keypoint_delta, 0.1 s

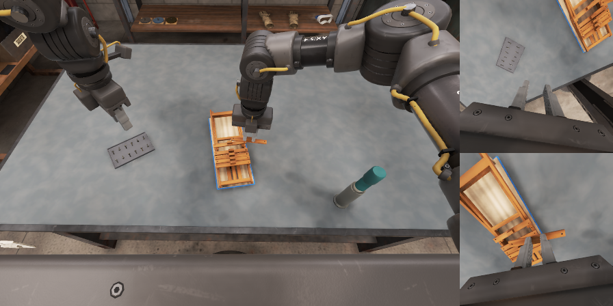R 63 562 412, 0 100 -1, 99 0 -13, 17. L -261 399 342, 0 100 0, 74 0 -67, 30. Base. Head 0 58. Camera 664, 0 85 53, 100 0 0

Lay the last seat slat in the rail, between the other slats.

R453512502506500494493500507 L500500500 B500500500
